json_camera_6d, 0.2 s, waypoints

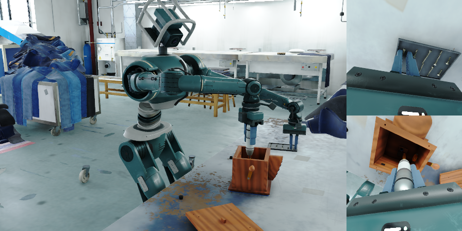R 297 96 1401, 2 97 24, 30 22 -93, 32. L 616 160 1856, 2 97 24, -95 -6 32, 11. Base. Camera 623, -2 -97 -24
{"right": {"position": [0.297, 0.096, 1.401], "rotation": [0.952, -0.092, 0.291, 0.304, 0.218, -0.927], "gripper": 0.032}, "left": {"position": [0.616, 0.160, 1.856], "rotation": [-0.326, 0.229, -0.917, -0.945, -0.061, 0.321], "gripper": 0.011}, "base": [0.000, 0.000, 0.000]}

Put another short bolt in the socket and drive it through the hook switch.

{"right": {"position": [0.297, 0.095, 1.400], "rotation": [0.953, -0.093, 0.290, 0.303, 0.220, -0.927], "gripper": 0.000}, "left": {"position": [0.615, 0.161, 1.856], "rotation": [-0.327, 0.228, -0.917, -0.945, -0.060, 0.322], "gripper": 0.011}, "base": [0.000, 0.000, 0.000]}
